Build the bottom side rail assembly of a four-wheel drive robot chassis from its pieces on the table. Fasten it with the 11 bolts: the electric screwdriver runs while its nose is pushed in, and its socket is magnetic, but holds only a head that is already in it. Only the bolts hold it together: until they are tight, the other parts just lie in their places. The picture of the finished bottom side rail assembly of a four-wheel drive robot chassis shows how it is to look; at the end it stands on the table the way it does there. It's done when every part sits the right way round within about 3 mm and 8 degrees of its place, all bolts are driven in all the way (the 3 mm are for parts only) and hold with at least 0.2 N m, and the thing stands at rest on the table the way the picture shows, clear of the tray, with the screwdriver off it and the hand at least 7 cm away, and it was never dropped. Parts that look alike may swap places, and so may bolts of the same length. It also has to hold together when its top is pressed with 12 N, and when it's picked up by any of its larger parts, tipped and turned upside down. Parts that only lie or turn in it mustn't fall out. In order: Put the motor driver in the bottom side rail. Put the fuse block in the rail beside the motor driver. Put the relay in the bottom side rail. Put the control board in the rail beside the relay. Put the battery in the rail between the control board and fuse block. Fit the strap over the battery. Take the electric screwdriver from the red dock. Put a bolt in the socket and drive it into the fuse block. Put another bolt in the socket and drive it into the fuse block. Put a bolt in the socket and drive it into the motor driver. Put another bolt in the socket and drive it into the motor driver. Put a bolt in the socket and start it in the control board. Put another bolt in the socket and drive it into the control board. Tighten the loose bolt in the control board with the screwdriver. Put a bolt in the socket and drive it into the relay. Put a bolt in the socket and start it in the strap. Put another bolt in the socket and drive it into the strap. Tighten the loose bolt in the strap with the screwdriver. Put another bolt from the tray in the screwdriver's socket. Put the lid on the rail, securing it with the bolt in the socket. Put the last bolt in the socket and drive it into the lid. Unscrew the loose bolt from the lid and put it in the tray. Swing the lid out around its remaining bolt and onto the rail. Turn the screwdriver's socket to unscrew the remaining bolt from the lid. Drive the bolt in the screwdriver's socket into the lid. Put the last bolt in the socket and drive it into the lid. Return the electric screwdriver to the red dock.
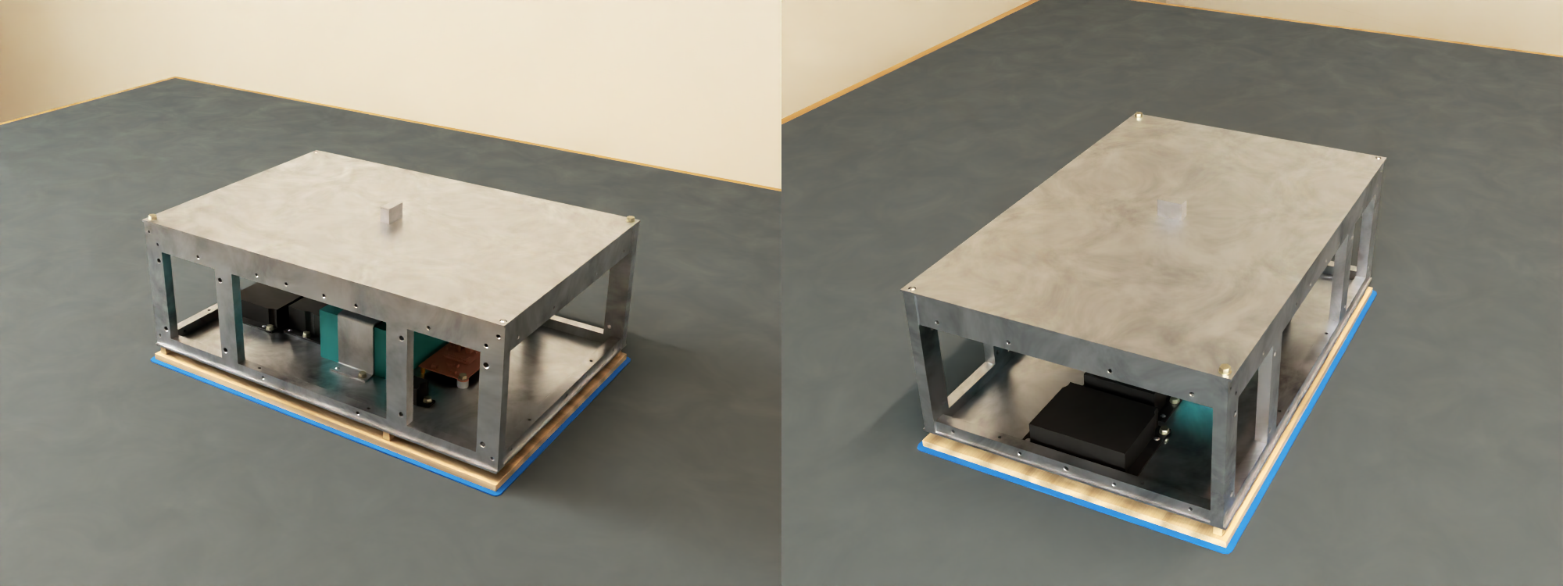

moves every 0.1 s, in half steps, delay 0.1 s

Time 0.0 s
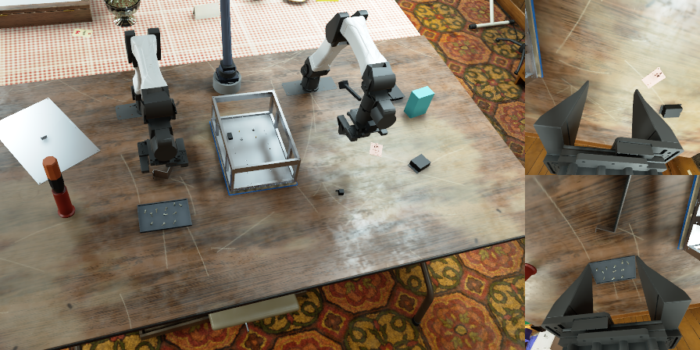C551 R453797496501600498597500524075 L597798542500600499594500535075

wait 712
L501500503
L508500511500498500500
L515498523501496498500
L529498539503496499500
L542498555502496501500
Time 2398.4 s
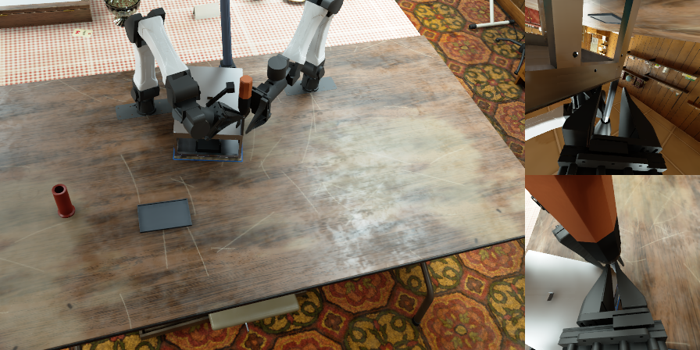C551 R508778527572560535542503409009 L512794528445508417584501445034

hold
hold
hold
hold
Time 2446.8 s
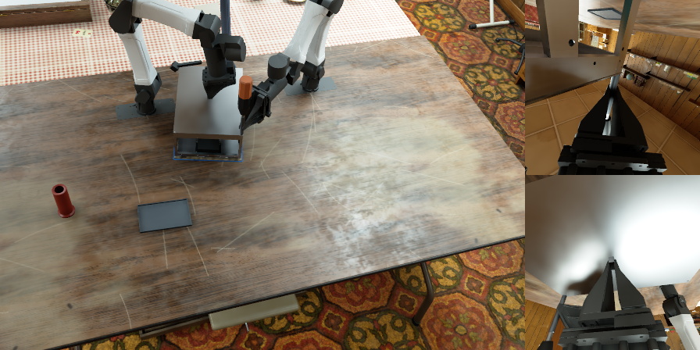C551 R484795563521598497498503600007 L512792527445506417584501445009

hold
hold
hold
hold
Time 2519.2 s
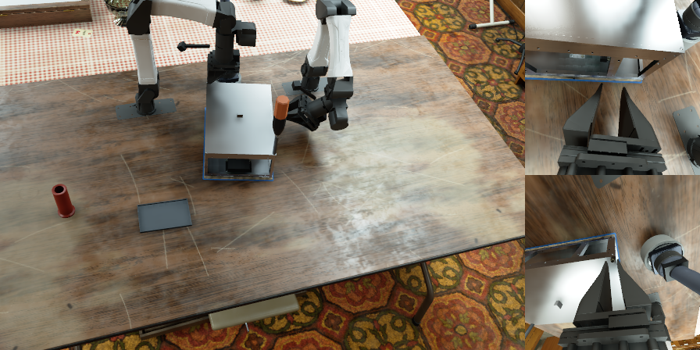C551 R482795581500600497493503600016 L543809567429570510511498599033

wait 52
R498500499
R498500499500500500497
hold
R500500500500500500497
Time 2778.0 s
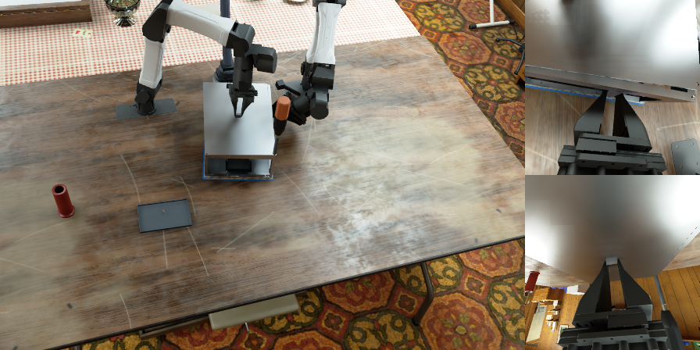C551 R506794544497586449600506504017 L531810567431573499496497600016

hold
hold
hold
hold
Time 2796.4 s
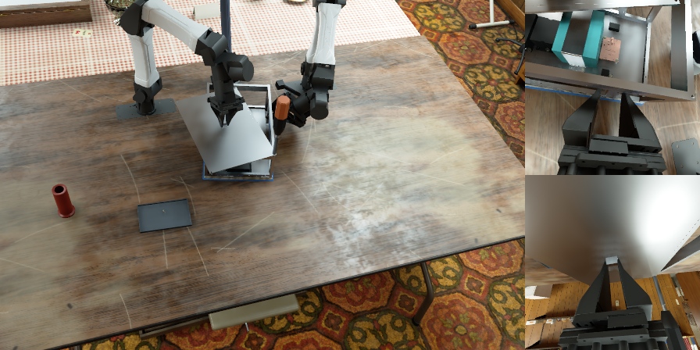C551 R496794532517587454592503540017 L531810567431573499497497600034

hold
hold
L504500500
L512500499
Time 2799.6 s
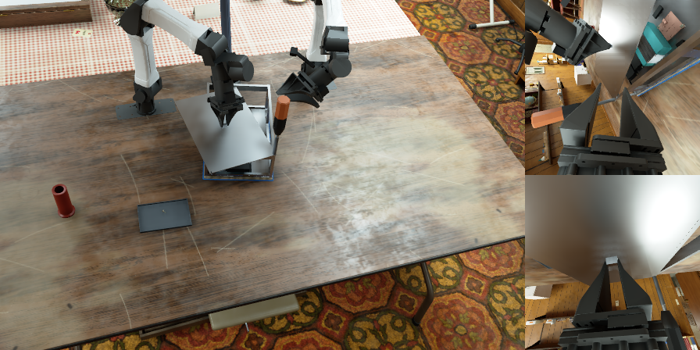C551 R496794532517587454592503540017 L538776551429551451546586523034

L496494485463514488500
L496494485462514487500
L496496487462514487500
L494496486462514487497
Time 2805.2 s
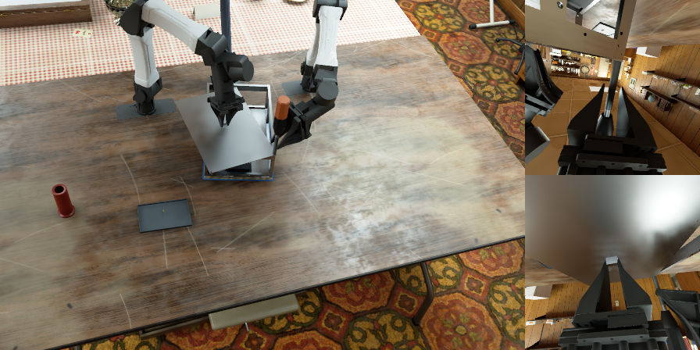C551 R496794532517587454592503540017 L537788509422524442560500420026

L500500500500500500497
hold
L500500500500500500497
hold
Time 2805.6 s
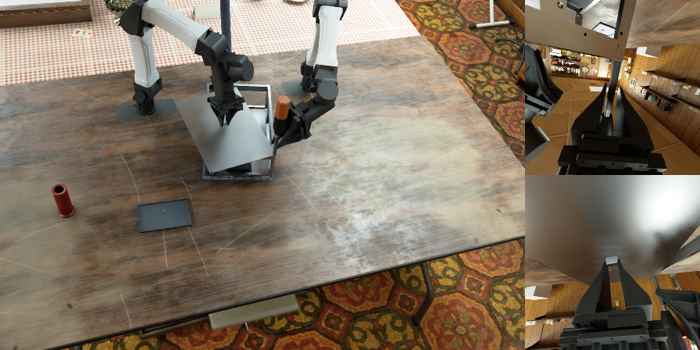C551 R496794532517587454592503540017 L537788509422524442560500420020

L500500500500500500497
hold
L501500498500500500497
hold
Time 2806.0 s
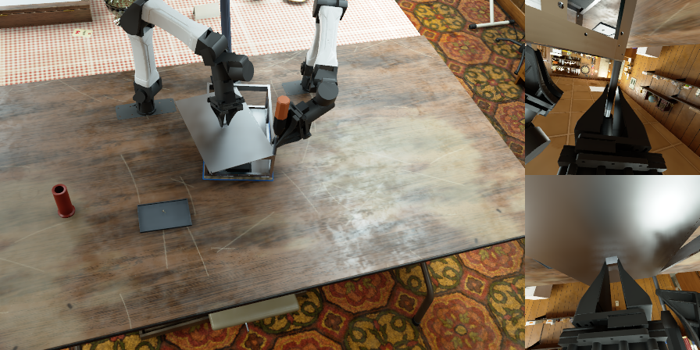C551 R496794532517587454592503540017 L537788509422524442560500420015

hold
hold
hold
hold
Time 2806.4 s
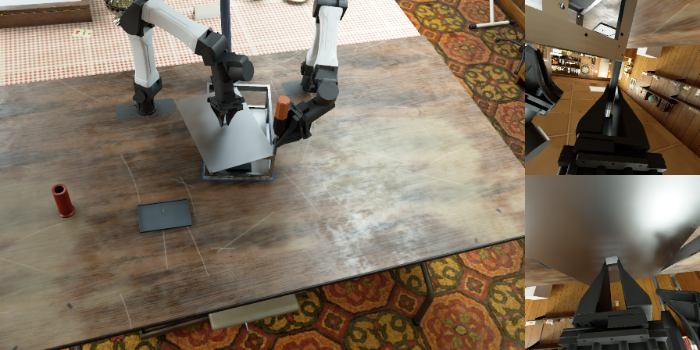C551 R496794532517587454592503540017 L537788509422524442560501420013

L499498497497500501497
hold
hold
hold
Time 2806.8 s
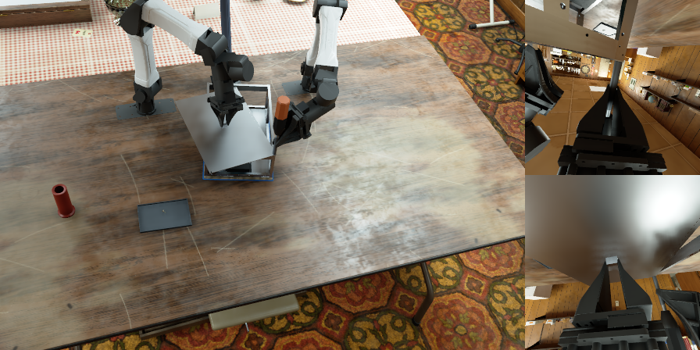C551 R496794532517587454592503540017 L537788509422524442560501420011

hold
hold
hold
hold
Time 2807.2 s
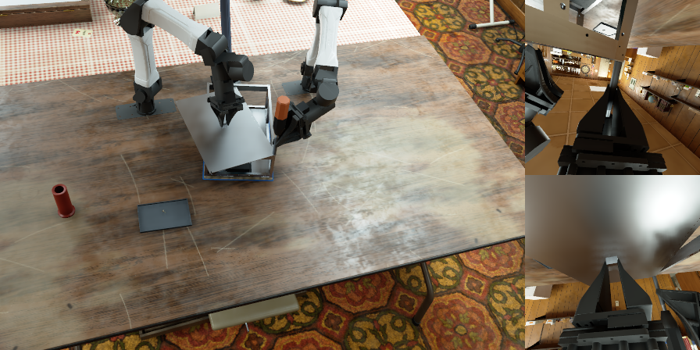C551 R496794532517587455592503540017 L537788509422524442560501420011

hold
hold
hold
hold
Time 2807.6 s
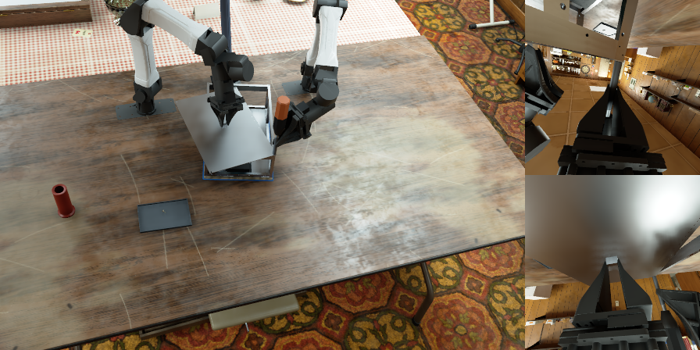C551 R496794532517587455592503540017 L537788509422523442559501420011

hold
hold
hold
hold
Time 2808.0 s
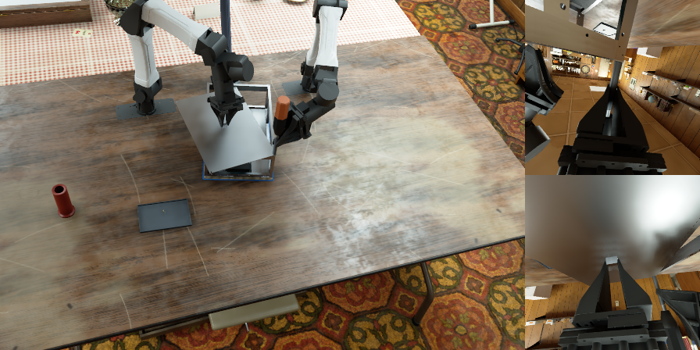C551 R496794532517587455592503540017 L537788509422523442559501420011

hold
hold
hold
hold
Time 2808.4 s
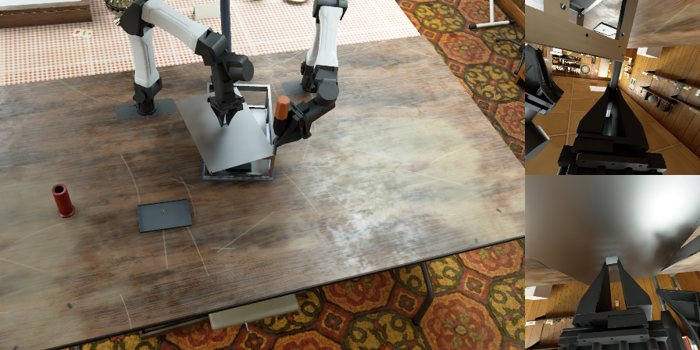C551 R496794532517587455592503540017 L537788509422523442559501420011

hold
hold
hold
L500498496498498499500
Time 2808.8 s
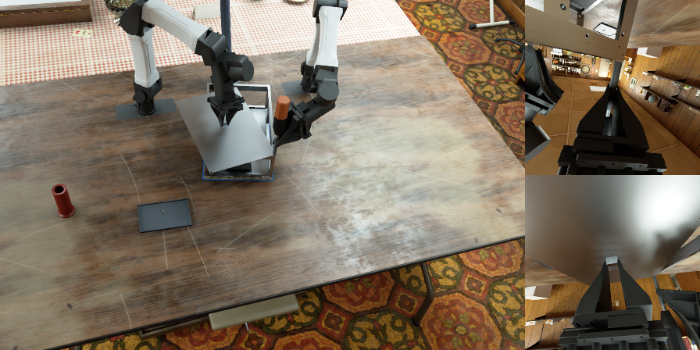C551 R496794532517587455592503540017 L537788509422523443559501420011

hold
hold
hold
hold
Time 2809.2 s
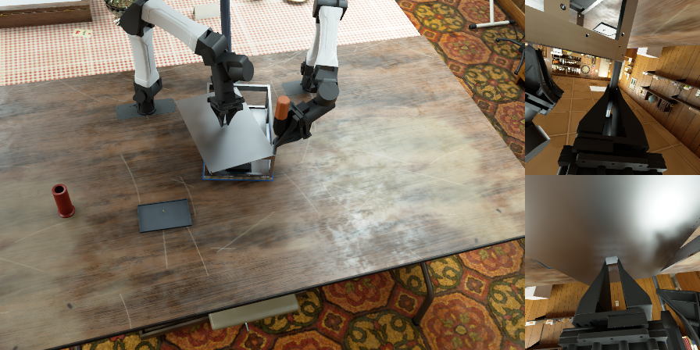C551 R496794532517587455592503540017 L537788509422524443559501420011

hold
hold
hold
hold
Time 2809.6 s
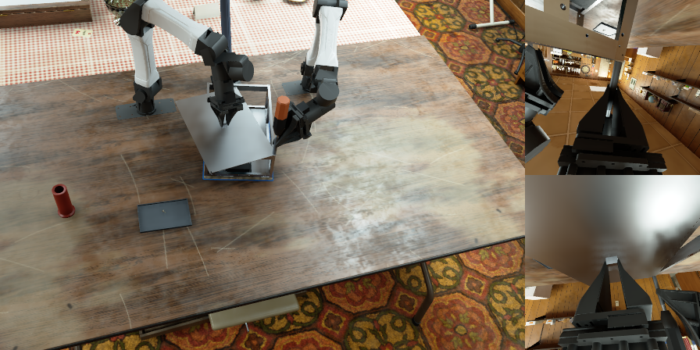C551 R496794532517587455592503540017 L537788509422524442559501420011

hold
hold
hold
hold
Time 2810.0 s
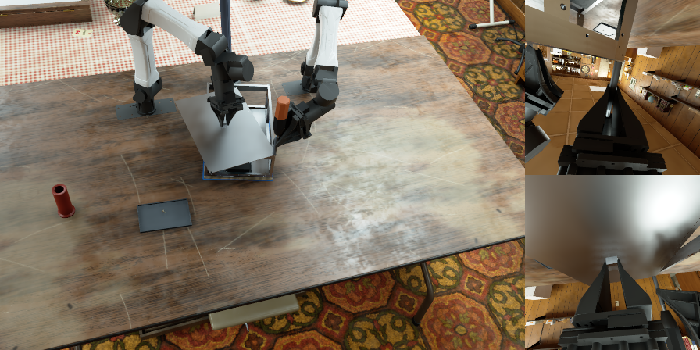C551 R496794532517587455592503540017 L537788509422524442559501420011

hold
hold
hold
hold
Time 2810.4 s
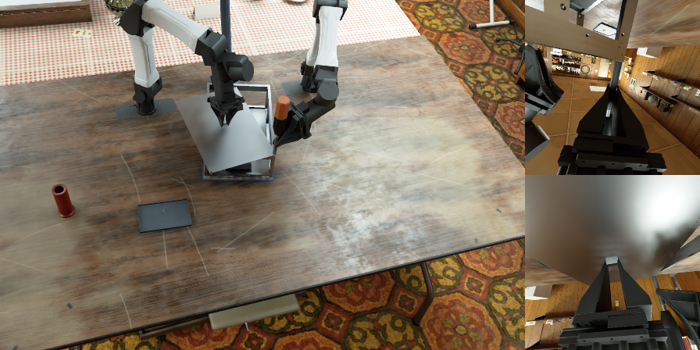C551 R496794532517587455592503540017 L537788509422524442559501420011

hold
hold
hold
hold
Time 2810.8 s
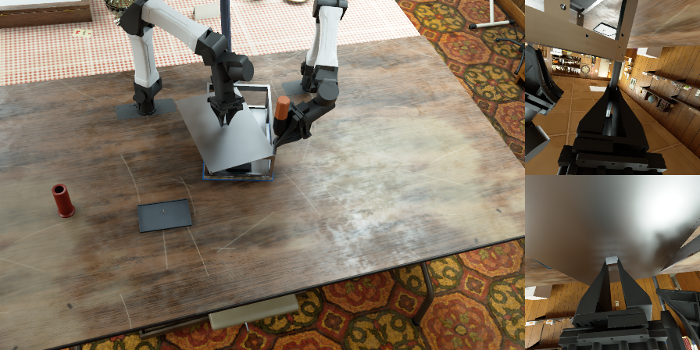C551 R496794532517587455592503540017 L537788509422524442559501420011

hold
hold
hold
hold
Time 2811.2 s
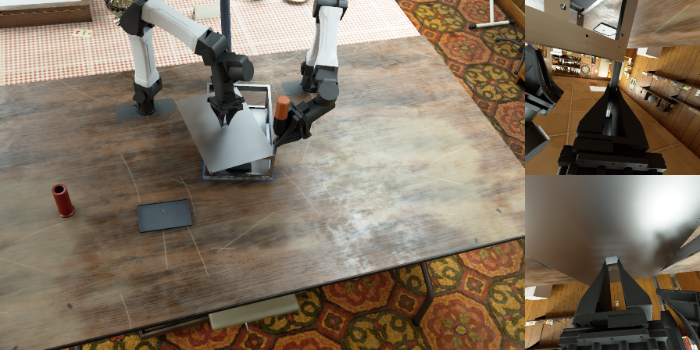C551 R496794532517587455592503540017 L537788509422524442559501420011

hold
hold
hold
hold
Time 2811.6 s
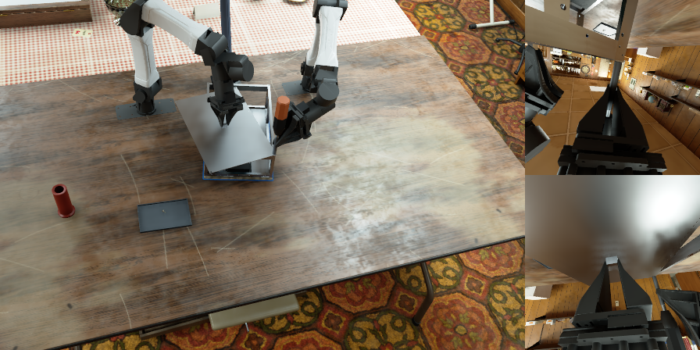C551 R496794532517587455592503540017 L537788509422524442559501420011

hold
hold
hold
R508488488495500493500
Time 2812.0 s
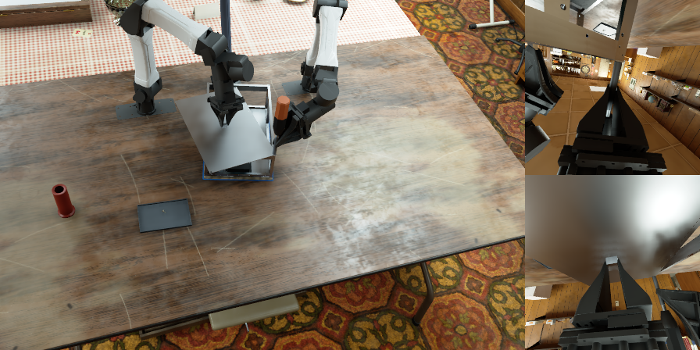C551 R496794532517587455592503540017 L537788509422524442559501420011

R501488476491498495500
R495488466487494498500
R491486460487490498500
R491484460487490498500
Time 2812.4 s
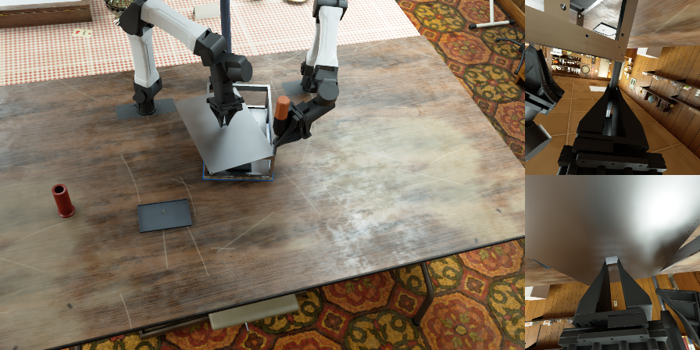C551 R496794531519587455591502542017 L537788509422524442559501420011

R494484459487490498500
R494484459486490497500
R495482457486490497500
R497482458486492497500
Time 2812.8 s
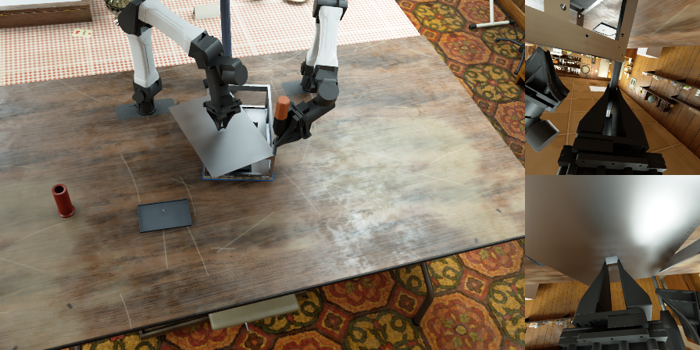C551 R494794528523587457587502550017 L537788509422524442560501420011

R497482456486490497500
R498480454484490496500
R501480453484490496500
R504480453484490496500
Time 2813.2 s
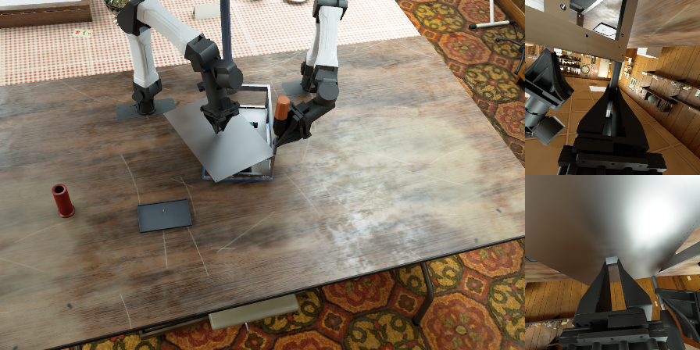C551 R493794525526587459582502557017 L537788509422524442560501420011

R502480452484490496500
R503480450484490496500
R504478448483490494500
R504478448483490494500
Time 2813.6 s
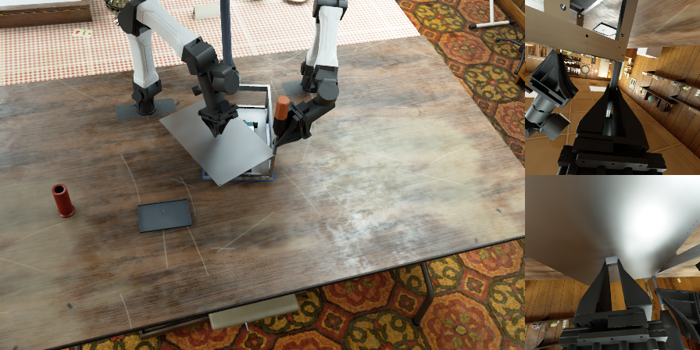C551 R492794522529588461578502563017 L537788509422524442560501420011

R504478448482490495500 L500498496498500499496
R504478448482490495500 L502498496498500499509
R505478446482490495500 L502496496498498499509
R507478450483492494500
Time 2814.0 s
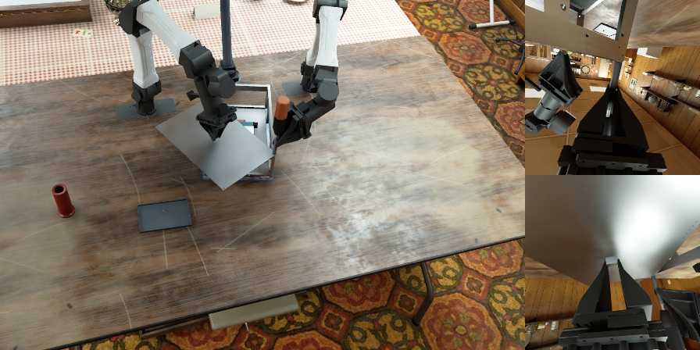C551 R491794517533587464571501570017 L537788509422524443559501419011

R508478457 L500498496
R508478466
R508480479489502495500
R509482487492502494500
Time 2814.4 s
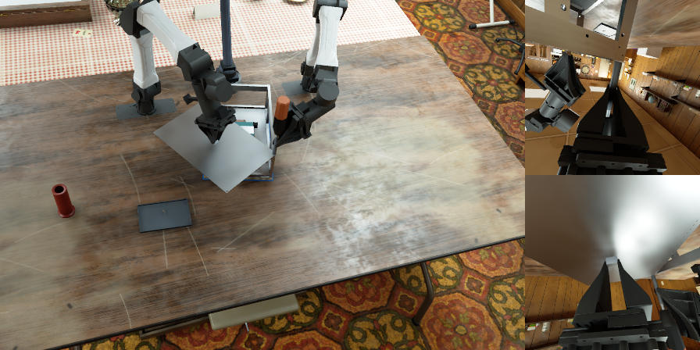C551 R490794515535587466568501574017 L537788509422524443559501420011

hold
R508484484492502494500
R508484484
hold
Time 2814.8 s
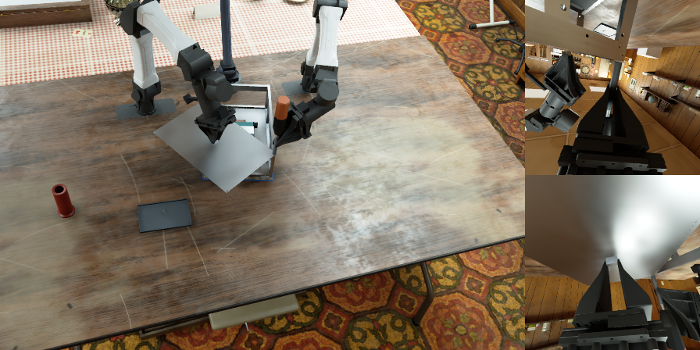C551 R490794515535587466568501573017 L537788509422524443559501420011

hold
hold
hold
hold
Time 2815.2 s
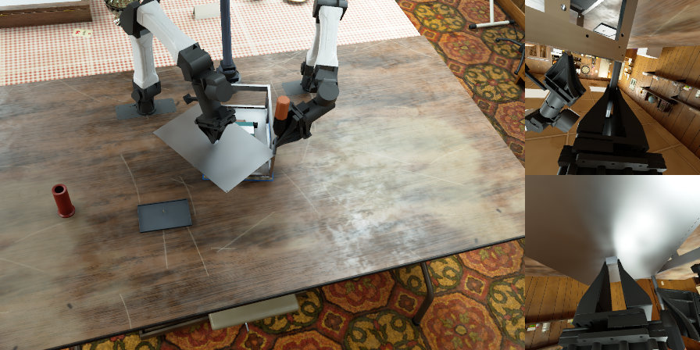C551 R490794515535587466568501574017 L537788509422524443559501420011

hold
hold
hold
hold
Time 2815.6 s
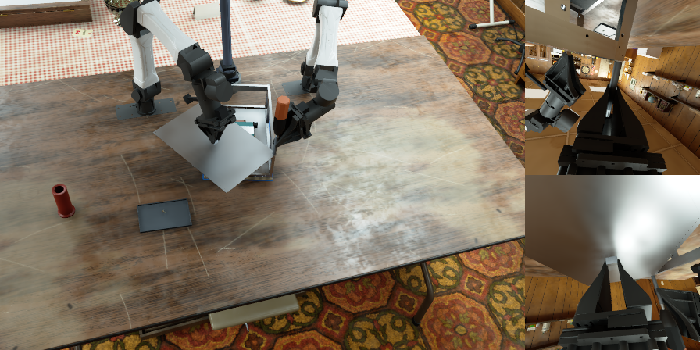C551 R490794515535587466568501574017 L537788509422524443559501419011

hold
hold
hold
hold
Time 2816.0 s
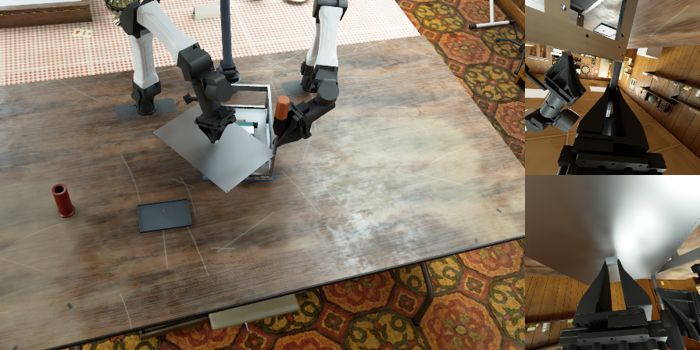C551 R490794515535587466568501574017 L537788509422524443559501419011

hold
hold
hold
hold
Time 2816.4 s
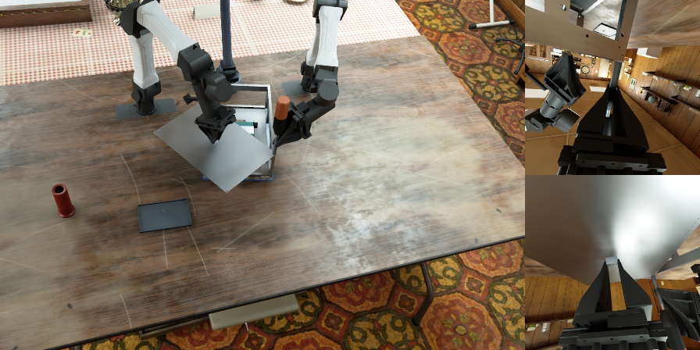C551 R490794515535587466568501574017 L537788509422524443559501419011

hold
hold
hold
hold
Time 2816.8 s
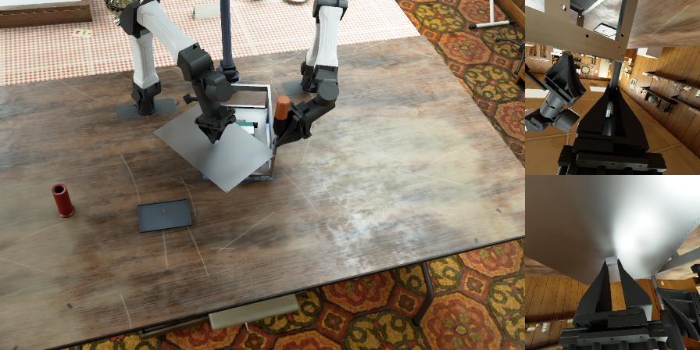C551 R490794515535587466568501574017 L537788509422524443559501419011

hold
hold
hold
hold
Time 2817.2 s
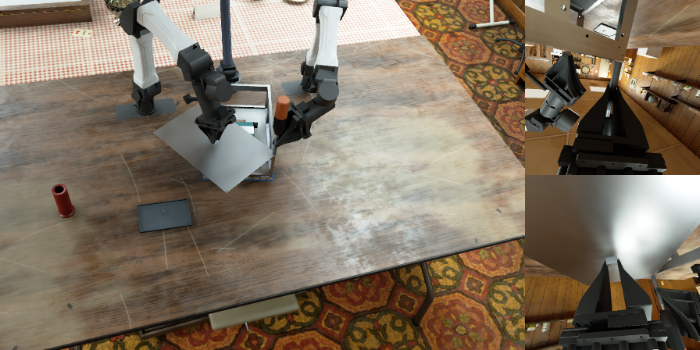C551 R490794515535587466568501574017 L537788509422524443559501419011

hold
hold
hold
hold
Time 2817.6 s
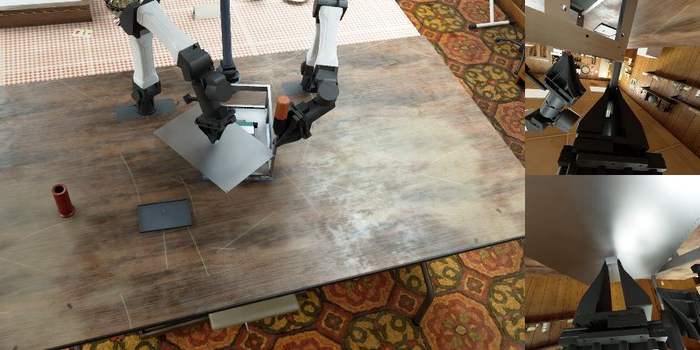C551 R490794515535587466568501574017 L537788509422524443559501419011

hold
hold
hold
hold
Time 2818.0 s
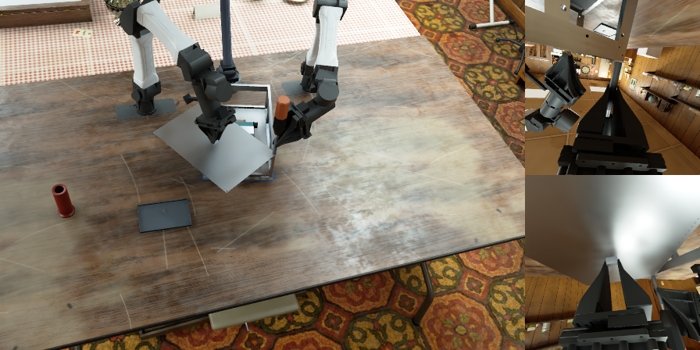C551 R490794515535587466568501574017 L537788509422524443559501419011

hold
hold
hold
hold
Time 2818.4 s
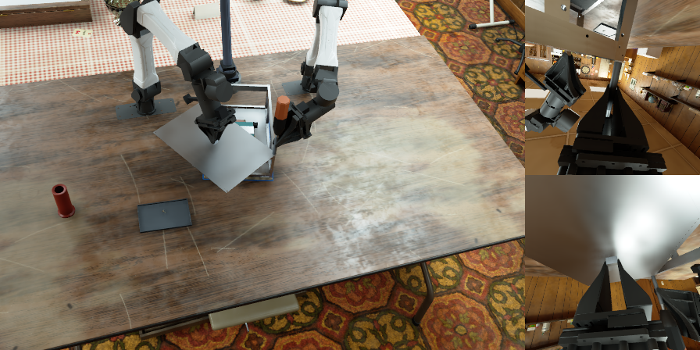C551 R490794515535587466568501574017 L537788509422524443559501419011

hold
hold
hold
hold
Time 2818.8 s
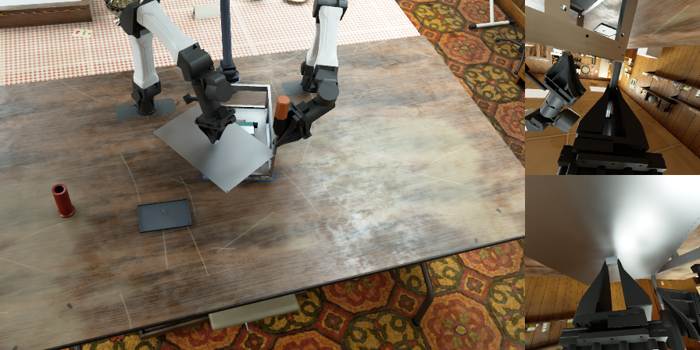C551 R490794515535587466568501574017 L537788509422524443559501419011

hold
hold
hold
hold
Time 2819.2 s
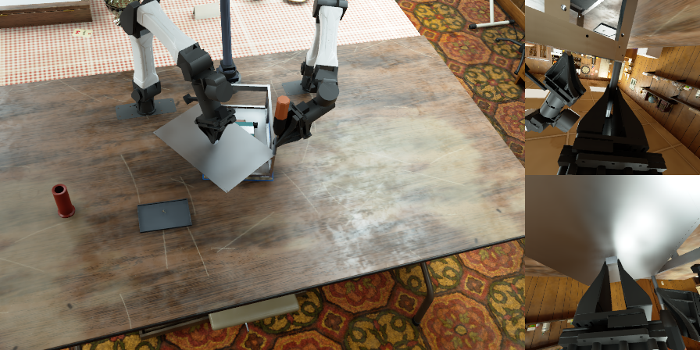C551 R490794515535587466568501574017 L537788509422524443559501419011

hold
hold
hold
hold
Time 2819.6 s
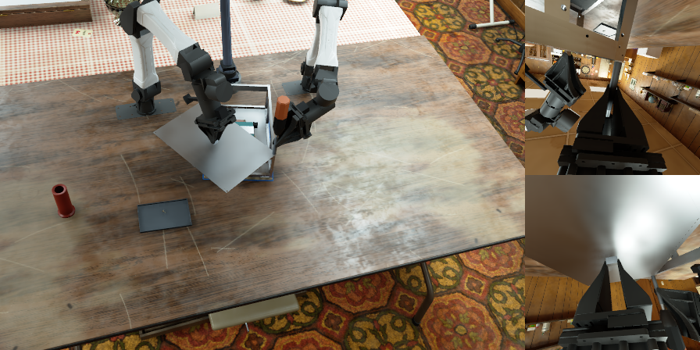C551 R490794515535587466568501574017 L537788509422524443559501419011

hold
hold
hold
hold
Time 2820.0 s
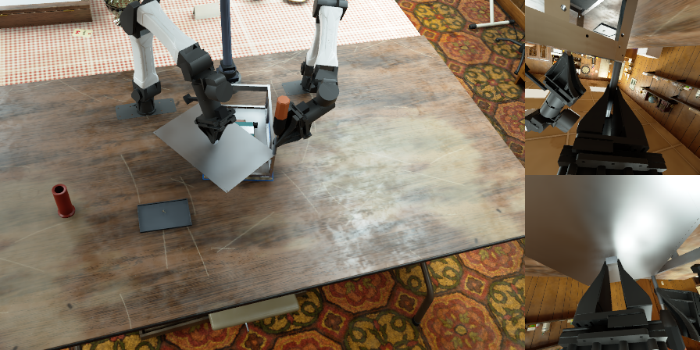C551 R490794515535587466568501574017 L537788509422524443559501419011

hold
hold
hold
hold
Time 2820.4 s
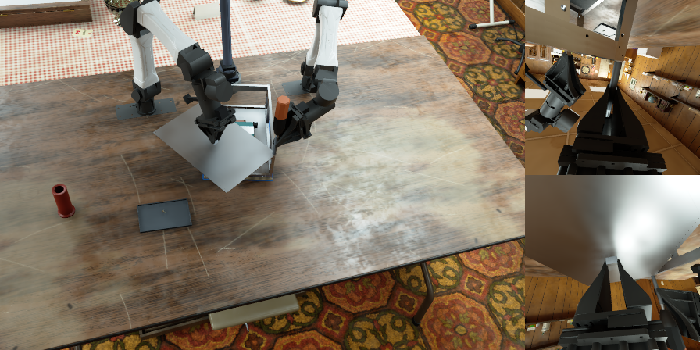C551 R490794515535587466568501574017 L537788509422524443559501419011

hold
hold
hold
hold
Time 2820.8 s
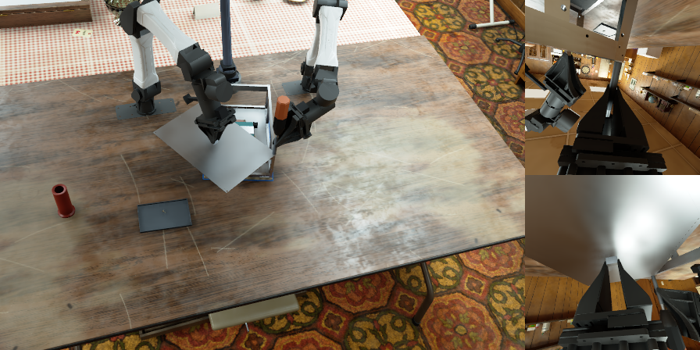C551 R490794515535587466568501574017 L537788509422524443559501419011

hold
hold
hold
hold
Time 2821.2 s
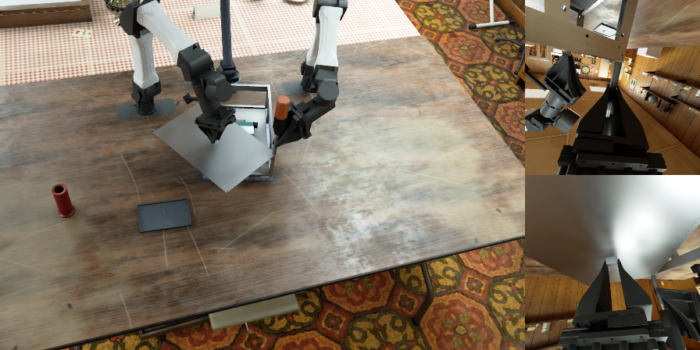C551 R490794515535587466568501574017 L537788509422524443559501419011

R507482477489500495500
R505482464487496495500
R504482457487490495500
R506482454487488495500
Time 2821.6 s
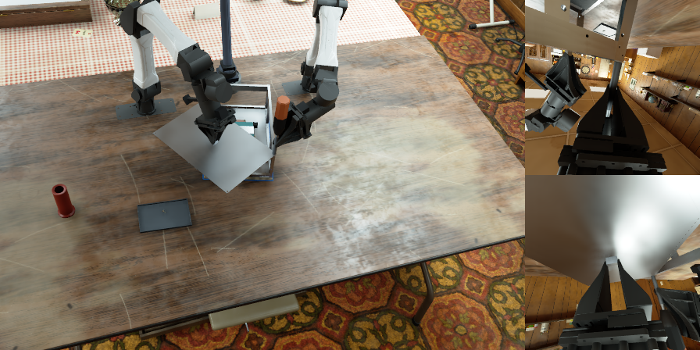C551 R490794515535587466567501574017 L537788509422524443559501419011

R506482452487488495500
R506482452485490495500
R506482452485490495500
R506484452486490497500
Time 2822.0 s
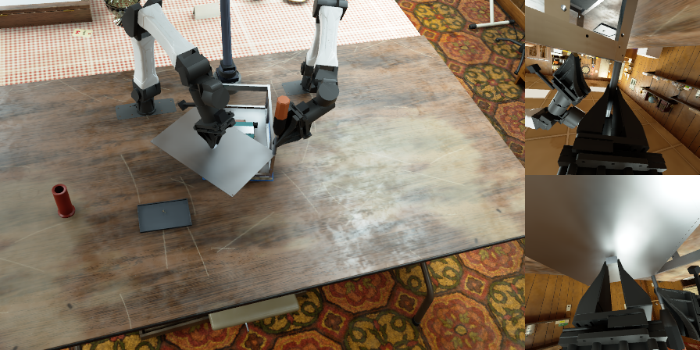C551 R490794510539587470559501580017 L537788509422524443559501420011

R507484450486488497500
R508484453485490495500
R511482452485490495500
R511482452487488495500
